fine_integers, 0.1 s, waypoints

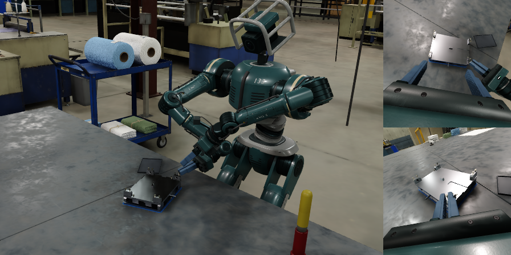R 427 -69 74, 89 -31 -33, -33 -95 0, 6. L 518 61 209, 24 -63 -74, -94 -35 0, 90. Base. Camera 1496 991 816, -68 -65 -34, -70 72 3
42710,-6933,7432,23873,-4025,16884,603,51835,6062,20861,21430,-14816,8214,9000,0,0,0

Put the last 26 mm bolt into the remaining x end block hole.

42661,-7036,7543,23888,-3997,16875,0,51902,6006,20761,21432,-14818,8206,9000,-1,-38,-1
